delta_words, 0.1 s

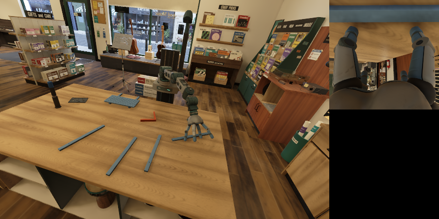R 298 631 718, 21 74 -63, 84 -47 -27, 160, tips 0 -94 158, 93 0 157, 0 94 158, -94 0 158. Base. Camera 695, 5 51 86, 99 -10 0

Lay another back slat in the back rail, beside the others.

R left 2 down 2 away 4t500500500i500500501m500500500r500500500 B500500500
